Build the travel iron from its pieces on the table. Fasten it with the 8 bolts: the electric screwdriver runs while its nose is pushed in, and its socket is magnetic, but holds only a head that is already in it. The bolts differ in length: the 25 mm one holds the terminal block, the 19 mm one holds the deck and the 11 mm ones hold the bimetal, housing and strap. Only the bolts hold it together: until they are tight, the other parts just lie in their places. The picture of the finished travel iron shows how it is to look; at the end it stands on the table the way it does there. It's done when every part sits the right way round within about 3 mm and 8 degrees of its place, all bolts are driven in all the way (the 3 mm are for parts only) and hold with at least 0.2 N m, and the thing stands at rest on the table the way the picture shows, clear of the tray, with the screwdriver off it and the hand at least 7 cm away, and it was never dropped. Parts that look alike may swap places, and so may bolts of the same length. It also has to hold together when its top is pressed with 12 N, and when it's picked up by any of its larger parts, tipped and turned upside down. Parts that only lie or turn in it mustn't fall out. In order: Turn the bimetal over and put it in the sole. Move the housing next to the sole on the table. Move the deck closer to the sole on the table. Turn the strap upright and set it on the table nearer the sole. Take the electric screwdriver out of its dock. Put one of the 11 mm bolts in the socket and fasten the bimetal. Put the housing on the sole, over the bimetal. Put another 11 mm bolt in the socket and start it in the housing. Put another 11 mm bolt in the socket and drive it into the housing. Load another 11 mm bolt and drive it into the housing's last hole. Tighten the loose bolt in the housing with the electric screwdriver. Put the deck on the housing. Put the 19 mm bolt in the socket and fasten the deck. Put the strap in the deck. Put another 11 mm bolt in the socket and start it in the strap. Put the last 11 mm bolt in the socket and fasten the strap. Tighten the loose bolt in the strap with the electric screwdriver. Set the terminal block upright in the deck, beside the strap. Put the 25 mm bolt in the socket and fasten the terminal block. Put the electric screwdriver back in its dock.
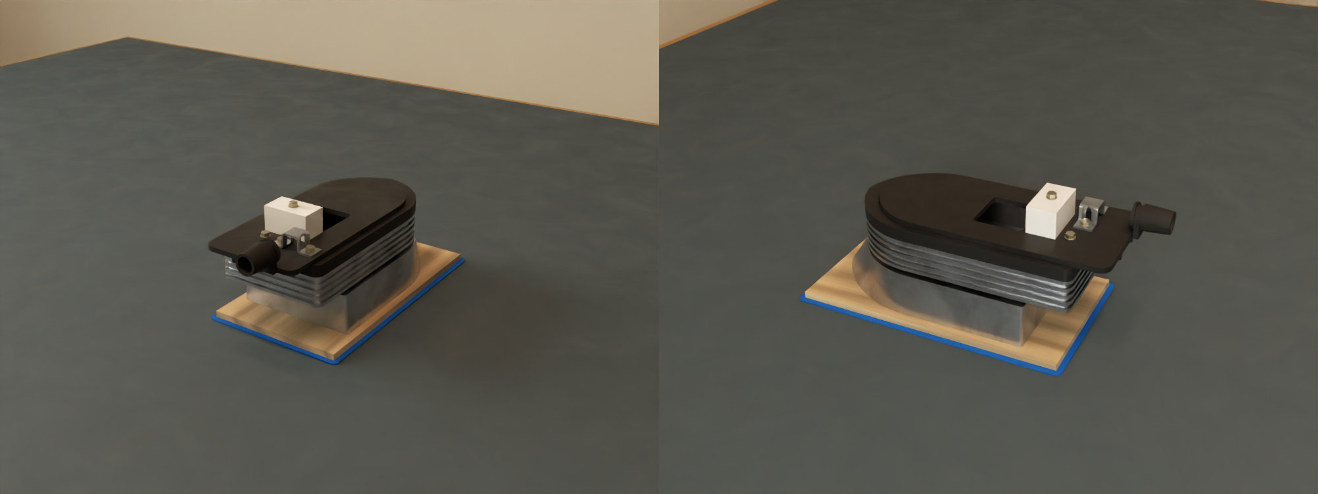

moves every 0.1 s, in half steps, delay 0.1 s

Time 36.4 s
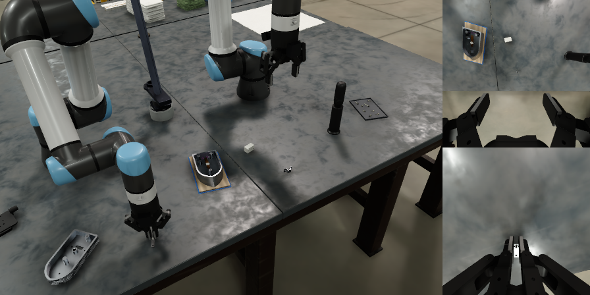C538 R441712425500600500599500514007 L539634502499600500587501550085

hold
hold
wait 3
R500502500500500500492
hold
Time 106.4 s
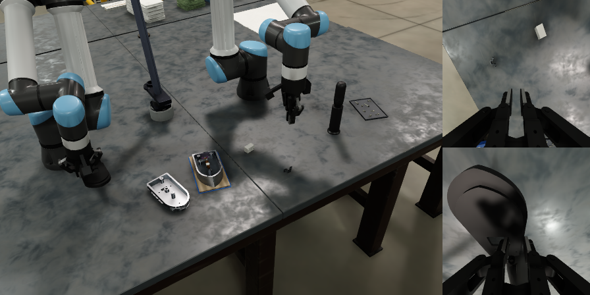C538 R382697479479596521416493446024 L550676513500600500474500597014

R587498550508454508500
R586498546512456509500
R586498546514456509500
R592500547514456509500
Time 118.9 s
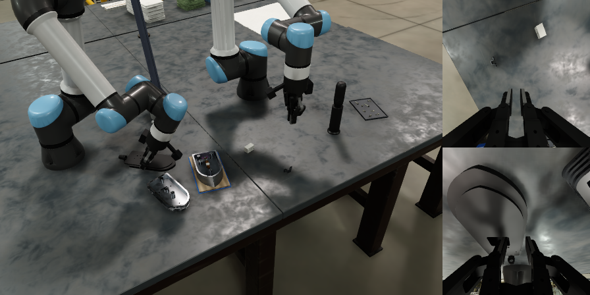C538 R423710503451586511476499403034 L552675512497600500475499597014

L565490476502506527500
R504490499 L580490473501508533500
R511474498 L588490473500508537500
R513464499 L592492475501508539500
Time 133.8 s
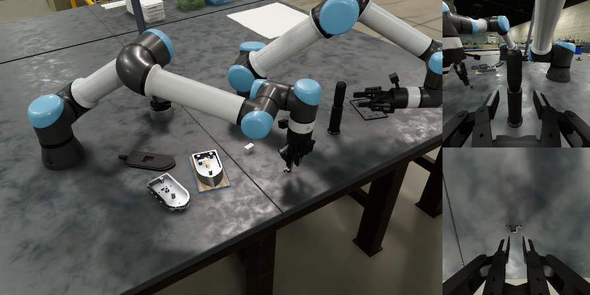C538 R550704489494599509588501547022 L614681546400504508508501600058

R491524504
R491526504
R496520501
R498518500
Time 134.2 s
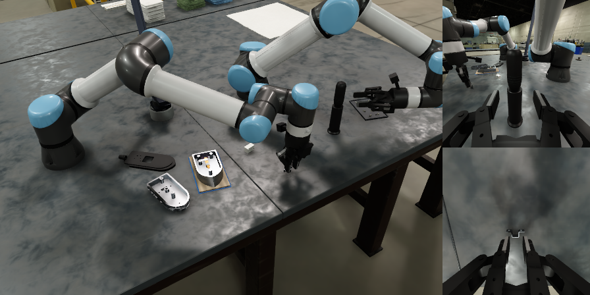C538 R549708489494599509588501547022 L614681546400504508508501600058

R498516500
R498510500
hold
hold
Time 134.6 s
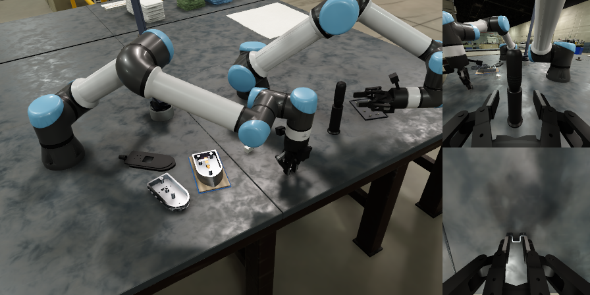C538 R548711489494599509588501547022 L614681546400504508508501600058

R500500500500500500478
hold
hold
hold
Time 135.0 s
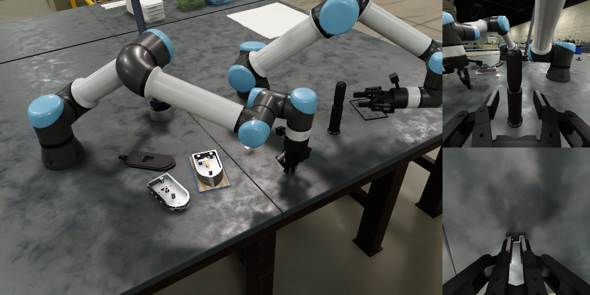C538 R548711489494599509588501547013 L614681546400504508508501600058

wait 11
R500496500
R500478500
R500462500502504500500
R496462499505522503500
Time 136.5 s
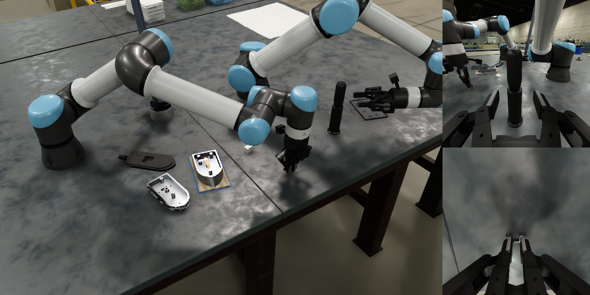C538 R548708489495599509588501547012 L614681546400504508508501600058

R492476498509538504500
R492488500511548507500
R490494500512554509500
R490498500514556511500
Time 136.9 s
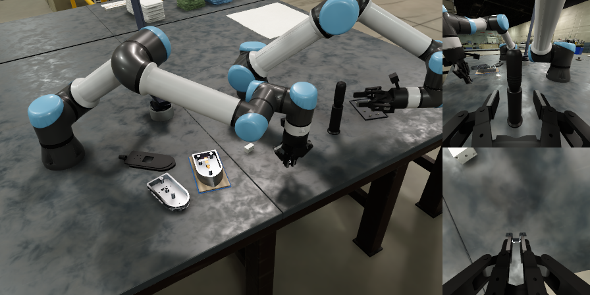C538 R547704489495598517598502518012 L614681546400504508508501600058

R490498500514556511500
R490496500513554513500
R490492500513554515500
R488494499515554518500
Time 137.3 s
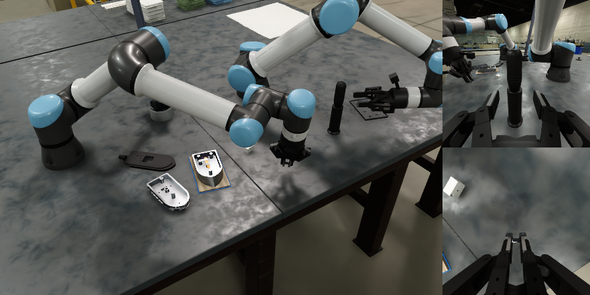C538 R544703489495595530595514471012 L614681546400504508508501600058

R488496499515552518500
R488498499514552520500
R490498500514554521500
R490496500513552523500
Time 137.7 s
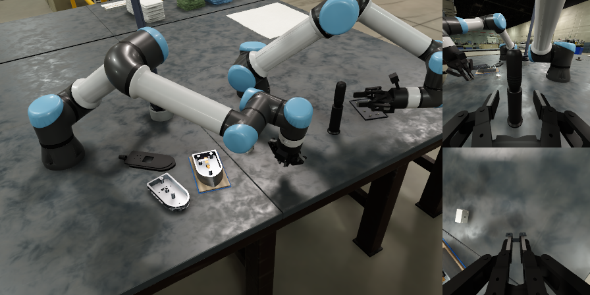C538 R542702489496592540576528442012 L614681546400504508508501600058

R490496500513550523500
R490496500513550525500
R489496502514548528500
R489496502514548528500
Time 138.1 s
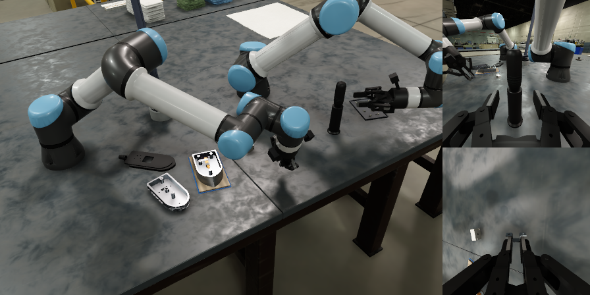C538 R540701489497586551537548421012 L614681546400504508508501600058

R490496500514548530500
R490496500515548532500
R488496499515546532500
R488496499515546534500
